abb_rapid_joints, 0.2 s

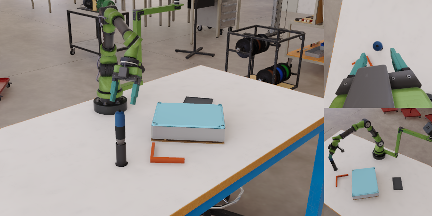R joints 35 22 13 82 -46 68 33, 448 -282 253, 19 -42 -89, -90 -44 1, 70. Camera 1523 -1155 803, -65 65 -39, 71 71 0
MoveAbsJ [34.6,22.2,12.9,82.0,-45.6,68.0,32.7], vmax, fine, tool0;
g_MoveTo 70.2;

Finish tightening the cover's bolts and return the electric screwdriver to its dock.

MoveAbsJ [34.4,21.8,12.7,79.3,-45.8,71.6,29.9], vmax, fine, tool0;
